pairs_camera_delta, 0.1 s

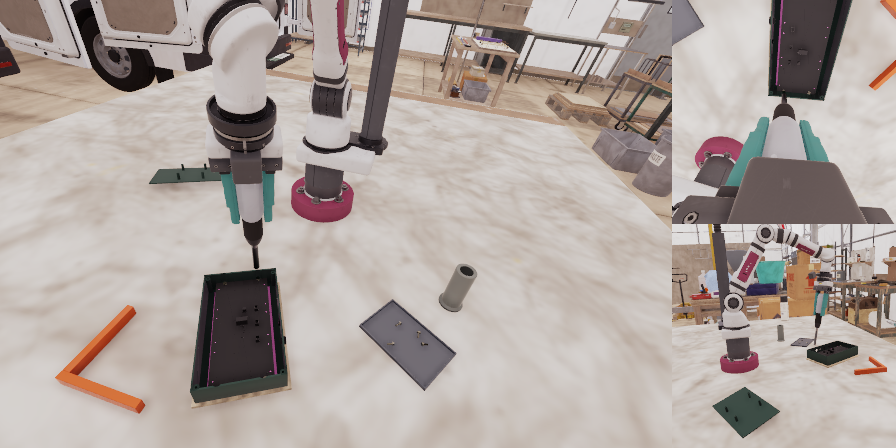R -122 -15 449, -15 62 77, -97 7 -24, 34. Camera 1258, 10 -78 -62

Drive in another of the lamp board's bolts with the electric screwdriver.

position x=+6 y=-4 z=+15 rotation rx=-2.3 ry=-1.5 rz=+0.7 grip=-34
